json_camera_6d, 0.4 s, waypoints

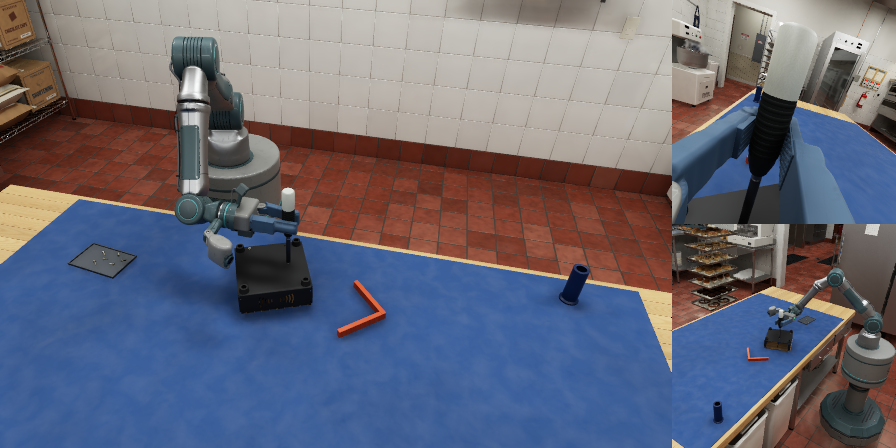R -102 7 1144, 98 17 -14, -22 57 -79, 26. Base. Camera 884, 3 -81 -59
{"arm": {"position": [-0.102, 0.007, 1.144], "rotation": [0.053, -0.804, -0.592, -0.215, 0.570, -0.793], "gripper": 0.026}, "base": [0.000, 0.000, 0.000]}

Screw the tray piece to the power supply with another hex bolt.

{"arm": {"position": [-0.102, 0.009, 1.146], "rotation": [0.054, -0.805, -0.591, -0.216, 0.569, -0.794], "gripper": 0.000}, "base": [0.000, 0.000, 0.000]}
